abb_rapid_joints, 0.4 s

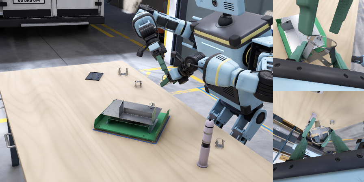R joints 134 31 -104 104 -45 45 93, 449 23 1077, -12 70 -71, -63 -60 -49, 66. L joints 111 48 -85 121 98 -49 -10, 440 50 1021, 10 -70 -70, -99 -17 2, 64. Torso joints 428. Base. Camera 1233 1178 1546, -45 -81 -39, -89 46 6
T_ROB_R: MoveAbsJ [133.9,31.2,-103.8,104.4,-45.5,45.3,93.2], vmax, fine, tool0;
T_ROB_R: g_MoveTo 66.3;
T_ROB_L: MoveAbsJ [111.0,48.5,-85.1,121.5,97.9,-48.7,-10.1], vmax, fine, tool0;
T_ROB_L: g_MoveTo 63.7;
Set_torso [428.2];
Set_base [0.0,0.0,0.0];

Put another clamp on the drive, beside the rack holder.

T_ROB_R: MoveAbsJ [133.6,31.2,-103.9,104.4,-45.6,45.3,92.9], vmax, fine, tool0;
T_ROB_L: MoveAbsJ [111.1,48.5,-85.0,121.4,98.1,-48.8,-10.2], vmax, fine, tool0;
T_ROB_L: g_MoveTo 57.8;
Set_base [-0.2,-0.2,0.0];
